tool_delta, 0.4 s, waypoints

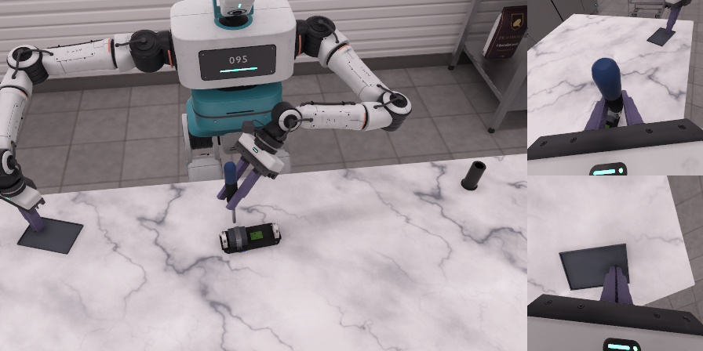R -622 1045 721, 0 100 1, -88 0 47, 2. L -88 912 709, -56 69 -45, -60 3 80, 30. Base. Camera 1821, 0 76 66, 100 0 0

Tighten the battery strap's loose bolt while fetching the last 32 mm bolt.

R500500494500500499498 L505498497498499502470 B500500500
